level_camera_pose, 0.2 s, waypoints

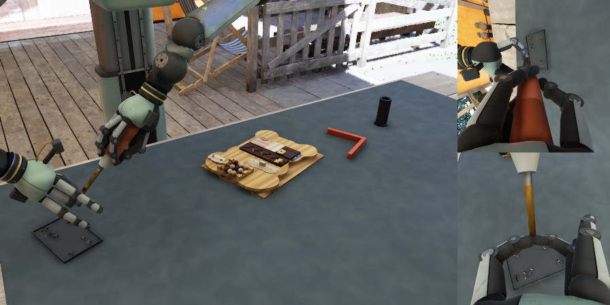R -333 544 749, 60 71 36, 52 0 -85, 0, tips 0 -8 128, 23 85 143, 0 6 130, -23 78 145. L -257 461 797, -55 76 -35, 65 65 40, 27, tips 0 15 144, 23 0 146, 0 -29 147, -23 -1 146. Base. Camera 644, 0 50 87, 100 0 0
R417636437560571536552500415000t500500500i500500500m500500500r500500500 L436615449445576465565565540027t500500500i500500500m500500500r500500500 B500500500

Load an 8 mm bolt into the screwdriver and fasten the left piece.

R417635437560571537552500415000t500504497i500505497m500495498 L435616450446576465565565540012t500483492m500527491r500501500
